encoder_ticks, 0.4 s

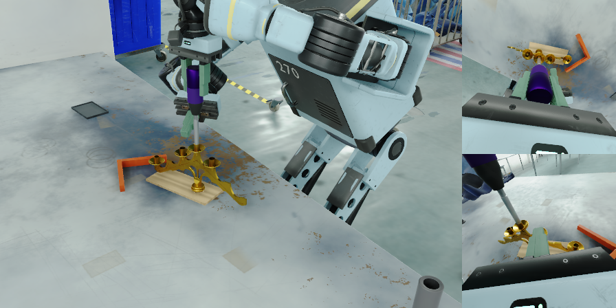R joints 76 30 -67 130 7 -60 49, 488 23 896, 71 62 -34, 66 -76 0, 0. L joints 140 26 -87 95 108 -99 -88, 495 92 1034, 1 -1 -100, 35 -94 1, 36. Torso joints 347. Base. Camera 1000 1012 1442, -48 -73 -48, -84 54 1
2909,2390,1289,3532,2132,1364,2610,0,3643,2342,1061,3134,3271,918,1047,36,347,0,0,2048

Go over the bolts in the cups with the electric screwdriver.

2909,2390,1289,3532,2132,1364,2610,0,3590,2336,1133,3136,3226,864,1061,0,347,0,0,2048
